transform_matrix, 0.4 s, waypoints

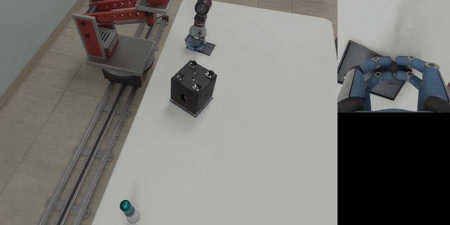R 624 -334 6, -6 -20 -98, -94 -33 12, 7, tips 18 -11 131, 18 11 130, -18 12 131, -18 -12 131. Base. Camera 775 -1416 1001, -15 52 -84, 96 27 0
matrix: 0.346 -0.937 -0.059 0.624 -0.923 -0.328 -0.200 -0.334 0.168 0.123 -0.978 0.006; gripper: 0.007; thumb: 0.018 -0.011 0.131; index: 0.018 0.011 0.130; middle: -0.018 0.012 0.131; ring: -0.018 -0.012 0.131
base: 0.000 0.000 0.000

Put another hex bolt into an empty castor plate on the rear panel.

matrix: 0.345 -0.937 -0.061 0.623 -0.925 -0.328 -0.193 -0.335 0.161 0.123 -0.979 0.006; gripper: 0.000; thumb: 0.018 -0.006 0.131; index: 0.018 0.006 0.130; middle: -0.018 0.007 0.131; ring: -0.018 -0.006 0.131
